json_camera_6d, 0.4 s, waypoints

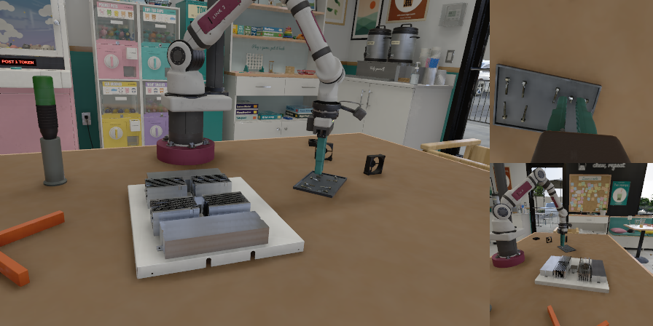R 194 13 882, -4 94 33, 37 -30 88, 12. Camera 298, 5 -95 -30
{"arm": {"position": [0.194, 0.013, 0.882], "rotation": [-0.930, -0.153, 0.334, 0.366, -0.298, 0.882], "gripper": 0.012}}

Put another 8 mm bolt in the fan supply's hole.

{"arm": {"position": [0.192, 0.022, 0.885], "rotation": [-0.926, -0.156, 0.344, 0.376, -0.296, 0.878], "gripper": 0.012}}
